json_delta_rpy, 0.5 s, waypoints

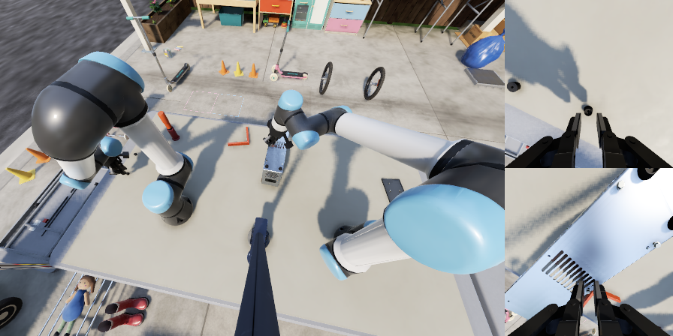R 422 6 195, 13 14 -98, -71 71 0, 14. L 206 776 53, 0 -1 -100, -87 -50 0, 23. Camera -95 12 846, 48 9 -87, 18 -98 0

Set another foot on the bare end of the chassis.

{"right": {"position": {"x": -0.3, "y": 0.0, "z": 0.1}}, "left": {"position": {"x": -0.3, "y": 2.3, "z": -29.6}, "rotation": {"roll": 0.1, "pitch": 0.0, "yaw": 0.0}}}
